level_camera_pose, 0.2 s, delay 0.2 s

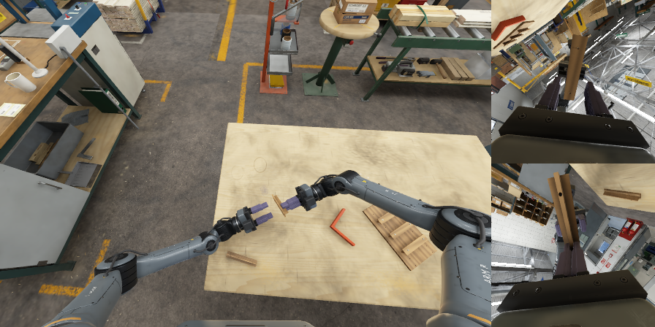R 161 688 135, -91 17 -37, 39 63 -67, 5. L 93 720 125, 91 -17 37, -39 -64 66, 46. Base. Head 0 64. Camera 928, 0 90 44, 100 0 0
R540672284409517463539563433005 L523680281591483537461436566046 B500500500 E500500

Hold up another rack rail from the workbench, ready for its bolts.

R541672284409517463539563433000 B558413425
